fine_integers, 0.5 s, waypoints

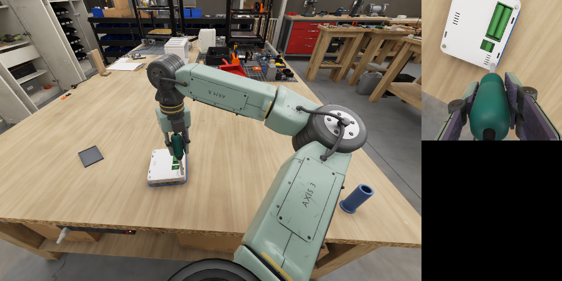R 636 129 179, 1 3 -100, 50 -87 -2, 33. Base. Camera 239 4 566, 75 3 -66, 5 -100 0
63618,12910,17924,-30094,-8084,-246,3286,0,0,0

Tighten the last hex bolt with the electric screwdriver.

63628,12711,18124,-30122,-7978,-273,0,22,-46,0
